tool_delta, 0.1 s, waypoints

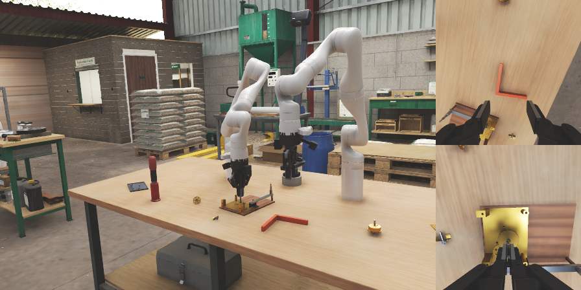R 74 458 1420, -1 100 0, 74 0 68, 4. L 246 326 1208, 0 100 0, -39 0 -92, 60. Camera 1297, -1 18 98, 100 5 0

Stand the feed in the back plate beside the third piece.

R500500501500500500497 L500500500
